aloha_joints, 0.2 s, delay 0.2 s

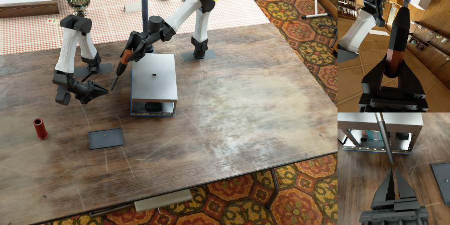R joints -31 15 123 70 41 44, 305 -275 850, 14 80 -58, 98 -5 17, 9. L joints 68 5 118 -39 101 6, 284 -177 1025, 54 -83 10, 84 53 -13, 34. Camera 1401 -410 2071, -58 25 -78, 29 95 9
[1.184, 0.089, 2.058, -0.675, 1.761, 0.110, 0.45, -0.548, 0.260, 2.140, 1.215, 0.708, 0.766, 0.13]

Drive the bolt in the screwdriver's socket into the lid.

[1.183, 0.088, 2.057, -0.675, 1.760, 0.109, 0.32, -0.548, 0.260, 2.140, 1.215, 0.709, 0.765, 0.13]
